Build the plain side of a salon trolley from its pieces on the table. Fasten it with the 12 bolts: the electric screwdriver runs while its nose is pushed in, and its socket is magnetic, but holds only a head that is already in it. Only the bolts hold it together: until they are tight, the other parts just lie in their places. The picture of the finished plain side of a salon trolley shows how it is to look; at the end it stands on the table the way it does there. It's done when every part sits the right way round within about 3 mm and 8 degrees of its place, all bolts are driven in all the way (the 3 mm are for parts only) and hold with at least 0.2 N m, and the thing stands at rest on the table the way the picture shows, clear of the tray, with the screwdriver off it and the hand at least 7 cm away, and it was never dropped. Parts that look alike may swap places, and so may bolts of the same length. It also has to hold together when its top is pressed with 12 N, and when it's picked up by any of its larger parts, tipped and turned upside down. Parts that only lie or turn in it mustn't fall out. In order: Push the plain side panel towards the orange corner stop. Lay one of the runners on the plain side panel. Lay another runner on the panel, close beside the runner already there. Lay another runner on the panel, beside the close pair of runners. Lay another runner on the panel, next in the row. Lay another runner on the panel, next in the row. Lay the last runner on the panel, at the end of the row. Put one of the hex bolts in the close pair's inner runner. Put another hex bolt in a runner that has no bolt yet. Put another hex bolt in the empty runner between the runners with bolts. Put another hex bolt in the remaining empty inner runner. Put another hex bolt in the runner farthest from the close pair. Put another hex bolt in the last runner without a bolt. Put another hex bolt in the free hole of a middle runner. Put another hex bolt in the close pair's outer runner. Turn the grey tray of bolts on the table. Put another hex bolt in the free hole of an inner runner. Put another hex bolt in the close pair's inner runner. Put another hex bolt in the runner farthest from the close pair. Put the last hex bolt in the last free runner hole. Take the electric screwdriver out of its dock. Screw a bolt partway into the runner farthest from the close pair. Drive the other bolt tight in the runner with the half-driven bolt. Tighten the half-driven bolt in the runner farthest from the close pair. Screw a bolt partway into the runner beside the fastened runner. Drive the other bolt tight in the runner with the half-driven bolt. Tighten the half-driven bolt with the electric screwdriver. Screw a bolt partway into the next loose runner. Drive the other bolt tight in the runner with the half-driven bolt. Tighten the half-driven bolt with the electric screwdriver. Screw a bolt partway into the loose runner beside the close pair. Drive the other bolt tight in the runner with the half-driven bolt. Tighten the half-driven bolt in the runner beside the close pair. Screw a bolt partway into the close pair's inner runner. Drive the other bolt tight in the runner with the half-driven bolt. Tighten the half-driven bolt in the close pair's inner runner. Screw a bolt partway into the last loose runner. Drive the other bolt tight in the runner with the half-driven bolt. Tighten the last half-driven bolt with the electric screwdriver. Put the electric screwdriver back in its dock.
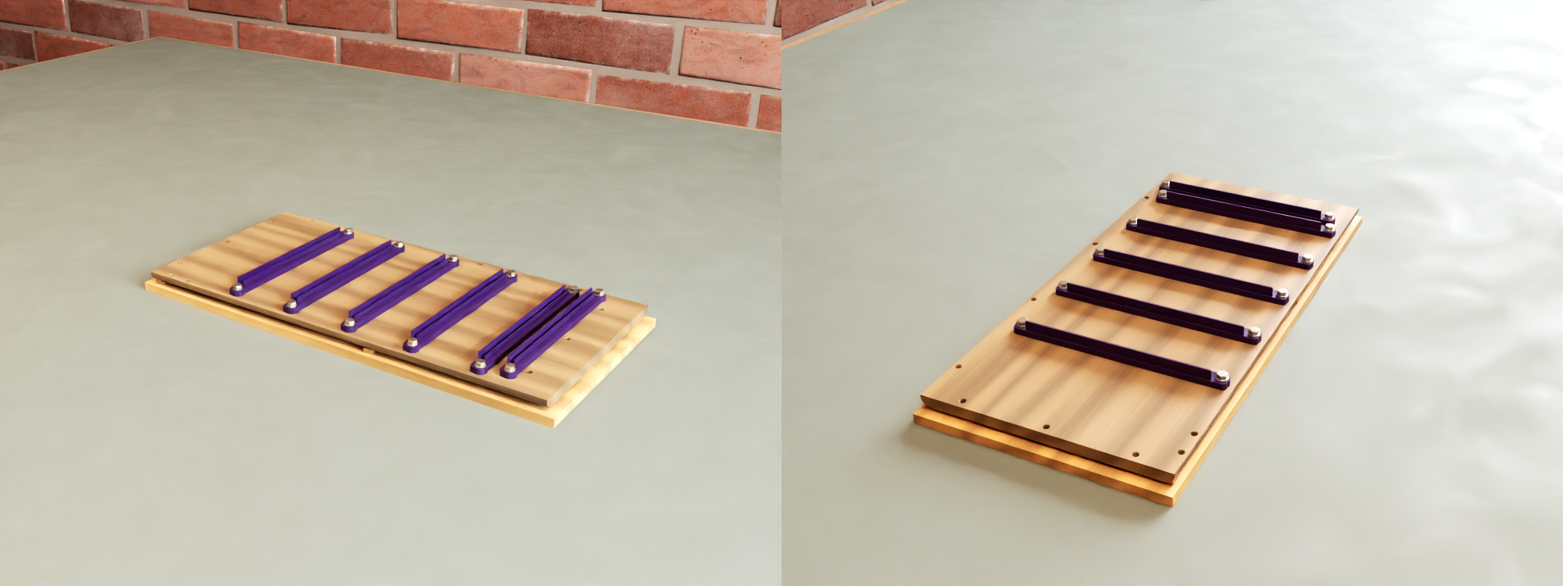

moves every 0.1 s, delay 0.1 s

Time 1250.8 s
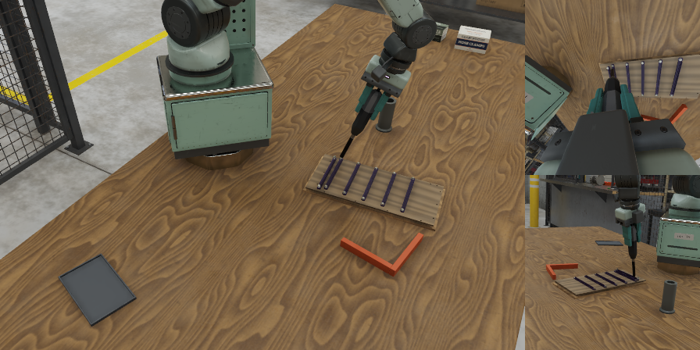C539 R558657497474597503587525458030e517543481

R474493462500501490500
R473494461500500490500
R473495462499500490500
R475496466499500490500
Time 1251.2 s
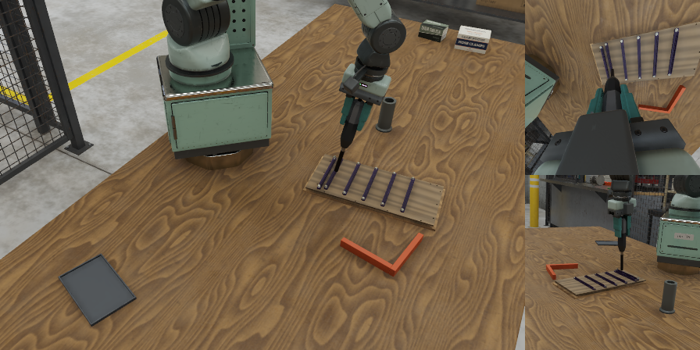C539 R548655482488599503590512457030e505535477

R479497476499500491500
R486498487499500493500
R493498494500500496500
hold
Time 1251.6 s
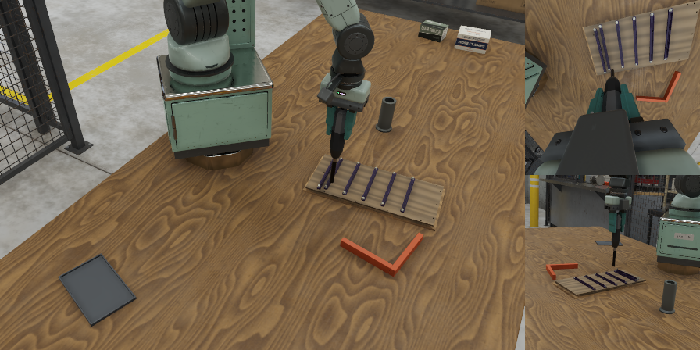C539 R540655474501600502590500457030e493530476

R500499500
hold
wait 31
R498500501
R495502502
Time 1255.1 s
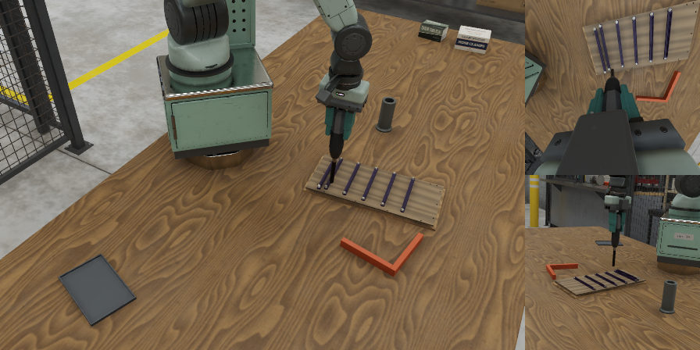C539 R540654473501600502590500457030e492530475

R493504503
R494504502
R496504502
R499504501
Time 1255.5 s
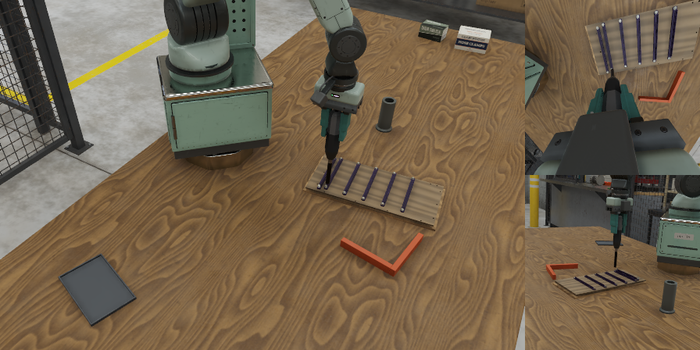C539 R538656474501600502590500457030e492530476

R500504500
R500504500
R500504500
R500504500
